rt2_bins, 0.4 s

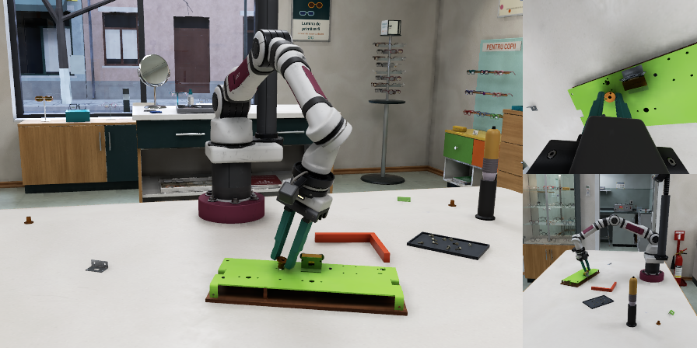R 460 12 52, -25 -22 -94, 70 63 -33, 20. Camera 1318 -231 385, -95 22 -20, 23 97 1

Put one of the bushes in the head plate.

0 129 128 126 128 128 128 254
